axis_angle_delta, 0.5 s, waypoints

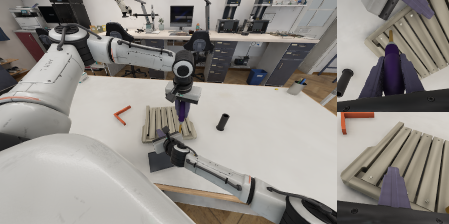R 410 336 803, 40 77 -49, 89 -45 0, 0. L 489 245 938, 23 6 -97, -26 97 0, 30. Base. Head 38 42. Camera 133 50 1308, 58 46 -67, 62 -78 0

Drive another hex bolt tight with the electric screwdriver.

right position: 0.2 -0.3 -1.6; rotation: -0.83 0.51 -0.21 2.2; gripper: 0.1
left position: 0.2 0.1 -0.8; rotation: -0.53 0.85 0.04 0.4; gripper: 2.0
base: 0.0 0.0 0.0
head: 0.2 0.0
